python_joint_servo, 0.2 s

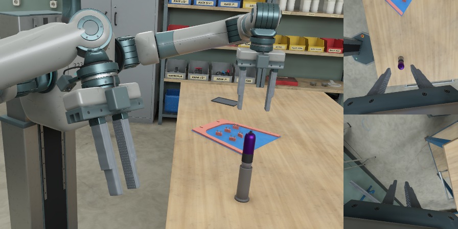R joints 101 67 -76 117 -99 100 -122, 585 -419 312, 40 -13 -90, 19 98 -6, 27. L joints 107 35 -86 97 -75 102 4, 602 181 307, 0 1 -100, 87 50 0, 70. Torso joints 630. Base. Camera 924 -863 632, -47 82 -33, 86 51 6
right.servo_j([1.756, 1.161, -1.321, 2.048, -1.728, 1.743, -2.131])
right.gripper.move(0.027)
left.servo_j([1.862, 0.617, -1.503, 1.692, -1.307, 1.776, 0.061])
left.gripper.move(0.070)
torso.move(0.630)
base.move(0.000, 0.000, 0.000)

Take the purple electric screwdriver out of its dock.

right.servo_j([1.757, 1.160, -1.321, 2.048, -1.728, 1.746, -2.130])
left.servo_j([1.862, 0.619, -1.503, 1.694, -1.308, 1.775, 0.061])
base.move(0.002, 0.003, -0.031)
